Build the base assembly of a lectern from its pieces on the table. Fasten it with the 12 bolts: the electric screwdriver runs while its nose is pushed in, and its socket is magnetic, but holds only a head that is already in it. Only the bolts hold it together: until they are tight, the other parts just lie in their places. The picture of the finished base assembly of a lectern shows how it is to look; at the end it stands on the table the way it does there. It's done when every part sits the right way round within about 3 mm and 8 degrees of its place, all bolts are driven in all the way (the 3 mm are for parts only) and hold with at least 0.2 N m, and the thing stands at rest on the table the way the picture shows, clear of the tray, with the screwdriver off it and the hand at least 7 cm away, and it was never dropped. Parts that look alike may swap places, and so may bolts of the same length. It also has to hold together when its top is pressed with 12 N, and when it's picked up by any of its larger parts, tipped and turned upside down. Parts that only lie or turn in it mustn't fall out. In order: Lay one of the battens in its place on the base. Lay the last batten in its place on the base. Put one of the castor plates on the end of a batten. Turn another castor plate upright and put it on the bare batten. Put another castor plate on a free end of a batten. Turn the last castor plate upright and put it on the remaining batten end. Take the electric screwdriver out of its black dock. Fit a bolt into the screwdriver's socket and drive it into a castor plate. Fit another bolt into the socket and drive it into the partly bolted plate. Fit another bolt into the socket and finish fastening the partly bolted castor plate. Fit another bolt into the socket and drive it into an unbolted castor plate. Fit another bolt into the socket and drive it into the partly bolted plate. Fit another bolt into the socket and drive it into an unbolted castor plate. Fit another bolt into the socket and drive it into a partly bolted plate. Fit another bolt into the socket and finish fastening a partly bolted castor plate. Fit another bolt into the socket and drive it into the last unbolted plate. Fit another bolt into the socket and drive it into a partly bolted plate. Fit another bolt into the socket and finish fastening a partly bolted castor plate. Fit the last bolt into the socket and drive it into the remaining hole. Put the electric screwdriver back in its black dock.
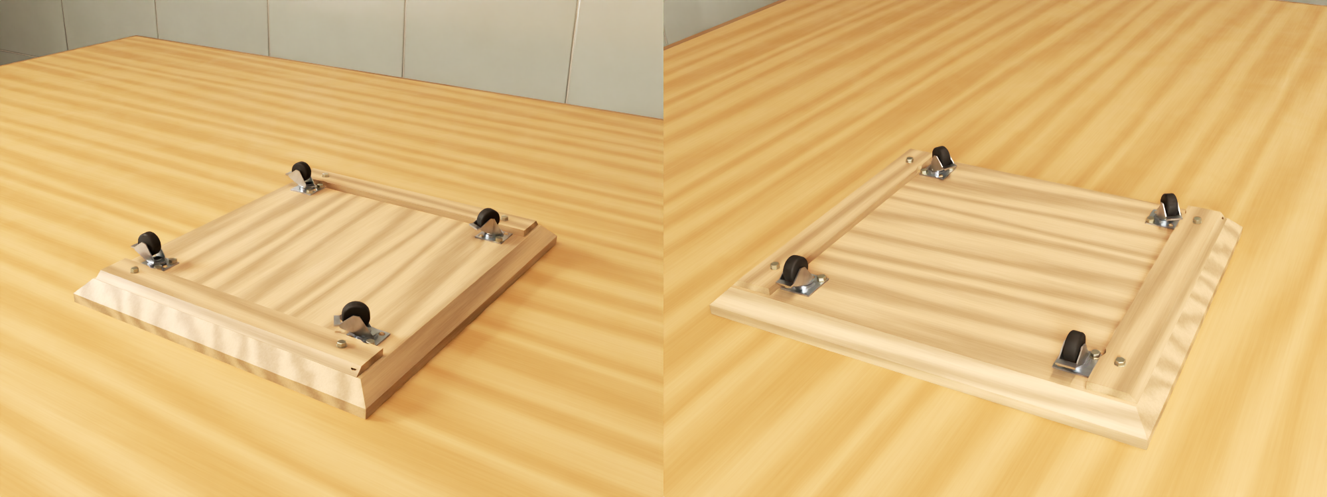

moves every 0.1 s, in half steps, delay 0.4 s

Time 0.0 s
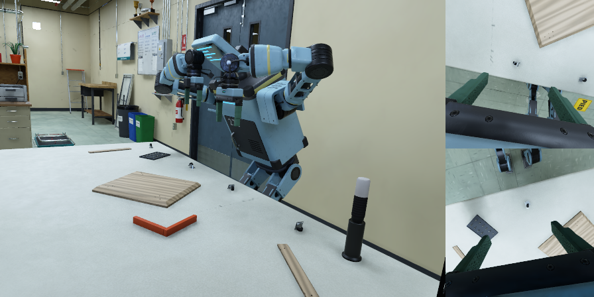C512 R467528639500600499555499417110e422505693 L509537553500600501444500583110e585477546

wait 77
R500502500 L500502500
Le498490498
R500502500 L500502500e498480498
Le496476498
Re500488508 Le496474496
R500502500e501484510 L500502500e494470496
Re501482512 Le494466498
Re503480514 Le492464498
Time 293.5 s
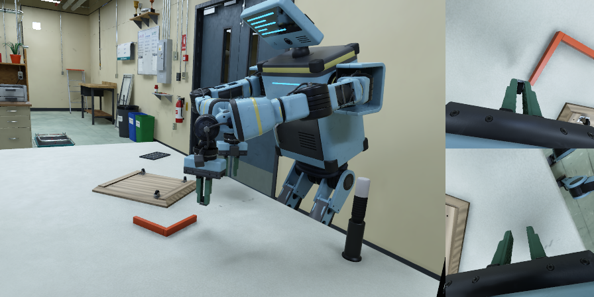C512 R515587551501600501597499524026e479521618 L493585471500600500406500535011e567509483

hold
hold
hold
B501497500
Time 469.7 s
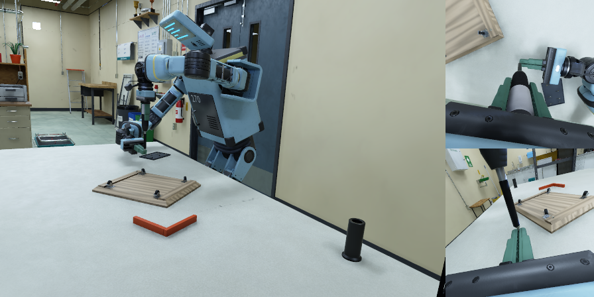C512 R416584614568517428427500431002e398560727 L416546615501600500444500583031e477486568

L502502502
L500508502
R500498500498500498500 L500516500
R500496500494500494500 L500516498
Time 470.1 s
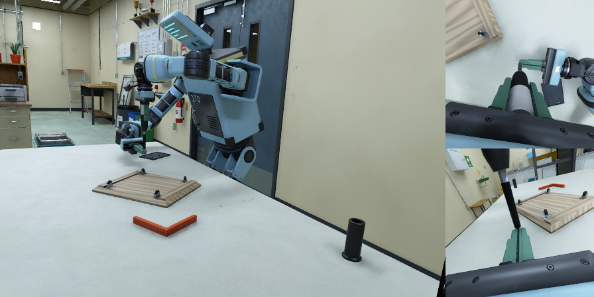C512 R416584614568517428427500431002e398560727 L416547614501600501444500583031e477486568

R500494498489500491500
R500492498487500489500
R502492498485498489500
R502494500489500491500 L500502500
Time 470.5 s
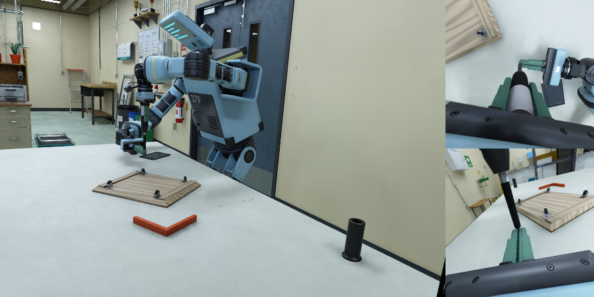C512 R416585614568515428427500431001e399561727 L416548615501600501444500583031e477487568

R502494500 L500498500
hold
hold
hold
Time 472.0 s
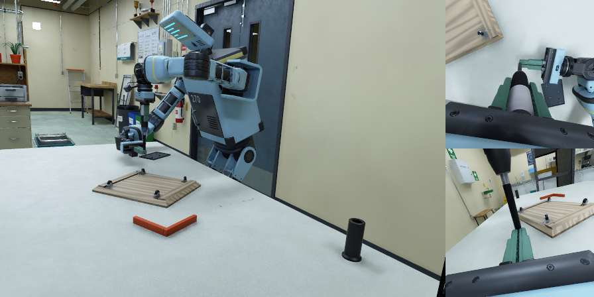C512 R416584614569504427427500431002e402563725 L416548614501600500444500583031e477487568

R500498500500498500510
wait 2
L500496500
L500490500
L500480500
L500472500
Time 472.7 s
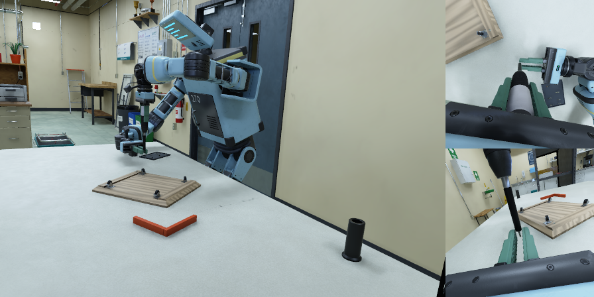C512 R416584614569504428428500431012e402563724 L416548614501600500444500583031e477487568

L500468500
L500472500
L500482500
L500492500
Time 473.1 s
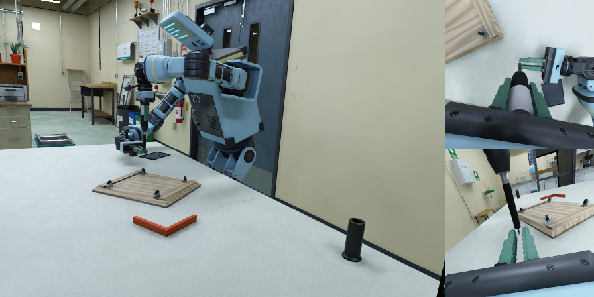C512 R416584614569504428428500431012e402563724 L416546614501600500444500583031e477485568

hold
hold
hold
hold
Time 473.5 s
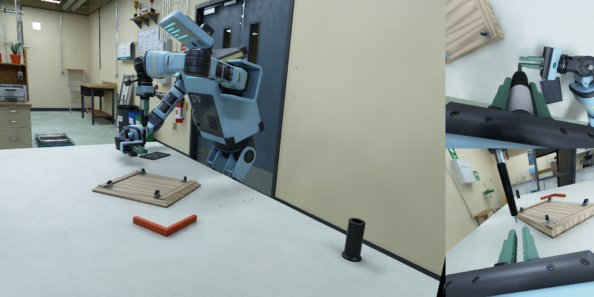C512 R416584614569504428428500431012e402563724 L416541614501600500444500583031e477484568

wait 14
R500500502504502500503 L504498498
R500502508514502495500 L511500489
R499504518525504490495 L525502476
R500506526541506488500 L538506462
R500508536557510483500 L551508449e564502468
R499508544567514478500 L565508440
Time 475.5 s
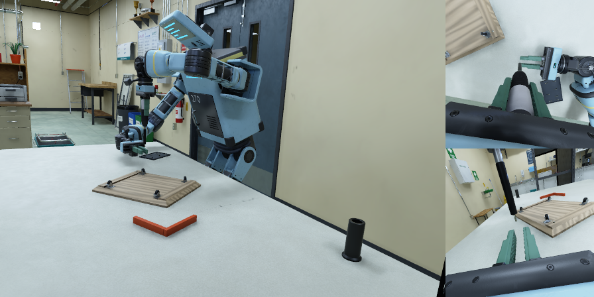C512 R416584615569506428427504431015e401563726 L417541613501600500444500583031e478484567

R499510548571518476500e433436544 L570506436
R501510548569524478500 L566506436
R501510548567526480500 L560506438
R501508546563528482500 L559508440
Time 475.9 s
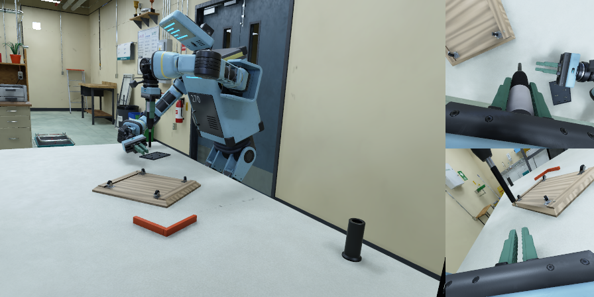C512 R416586622565527429425538446010e392557736 L428543603501600500444500583031e492485561

R499506544559532484500 L559508440e580508491
R499506544557534485500 L557508443
R499506544553536487500 L555508447
R499508544551538489500 L555510449
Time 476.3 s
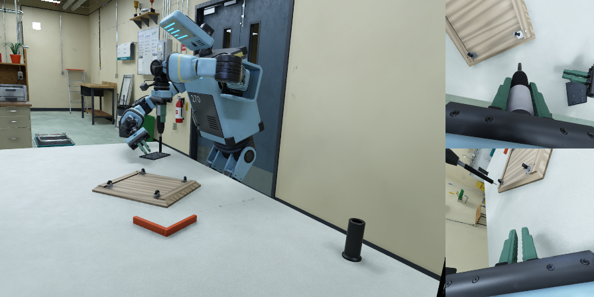C512 R416588632558552437427567487010e379541742 L442545590501600501444500583031e511488556

R497504544552542491500 L557508447
R497504544552544493500 L559510446
R499506546550550495500e494490504 L559510446
R497506550552556497500e500510508 L555512447
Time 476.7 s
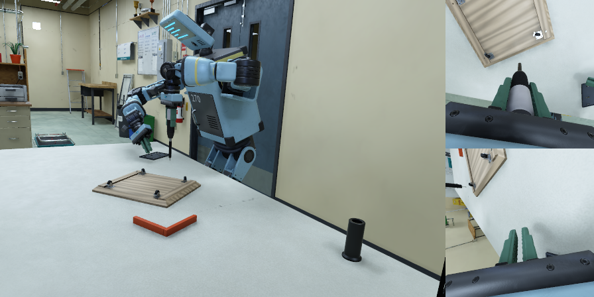C512 R416589642548570447436569534010e372527743 L454547578501600501444500583031e528491556

R495506554552562499500 L549514451
R495504554548566503500 L536514462
R497504556547568507500 L523516477
R497504558545572511500 L511514489
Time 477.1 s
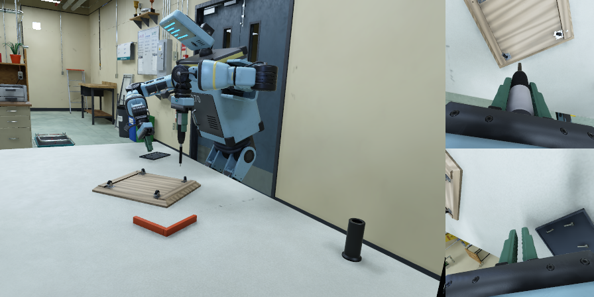C512 R415590653533586462460549577010e371524744 L467550566501600501444499583031e543494558

R497504554539570514500e501498476 L502510496
R497508546533560514500
R496512536525548513500
R499518524517534509500
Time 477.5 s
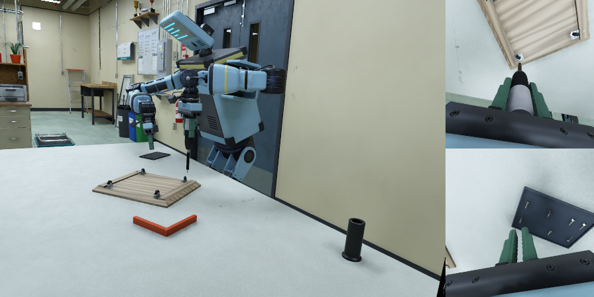C512 R414591665514597482505517598010e371524742 L472553560501600501444500583031e549496560

R501518514510518505500
R500514506504508502500
R500510502
hold
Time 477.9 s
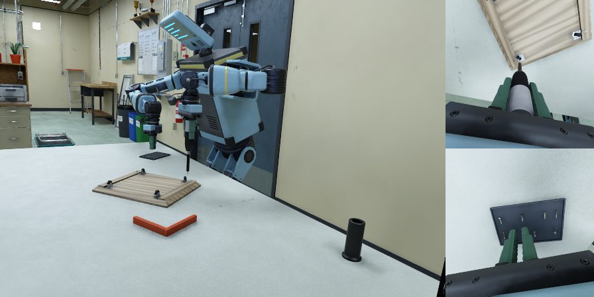C512 R413594673501600498540502591010e371525738 L472554560501600501444500583031e549496560

hold
hold
hold
hold
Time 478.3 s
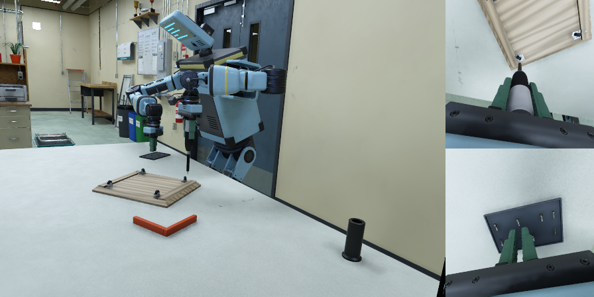C512 R413596674500600499544501590010e372527737 L472554560501600501444500583031e549496560

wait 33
R498502500500498500500 L502500500
R498506500500496500500 L502504500
R496512502500494500500 L502512498
R496518502500492500500 L502520496
R498522502500492500500 L500526496
R498522500500494500500 L500524498
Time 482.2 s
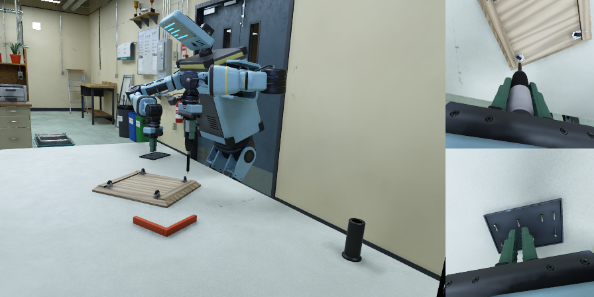C512 R413596674500600499542500591010e372527738 L472555560501600501444500583031e549496560

R498518500 L502520500
R500514500 L500514500
R500508500 L500508502
R500506500 L500506502
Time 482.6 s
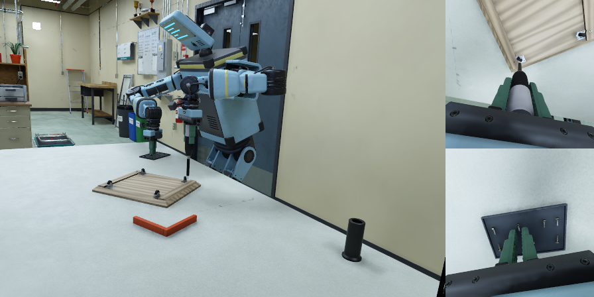C512 R413601674500600500537500593010e373529738 L473560559501600501444500583031e549497560

hold
R500506500500500500490 L500506500
hold
hold
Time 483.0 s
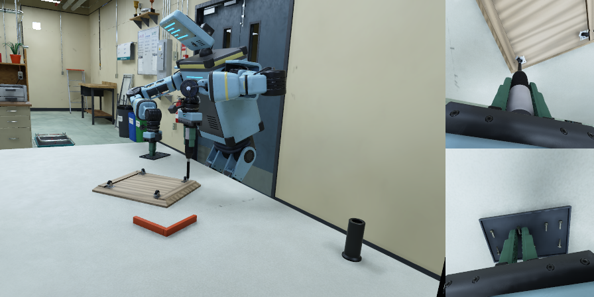C512 R413602674500600499537501593010e373529738 L473562559501600500444500583031e549497560

hold
hold
hold
hold
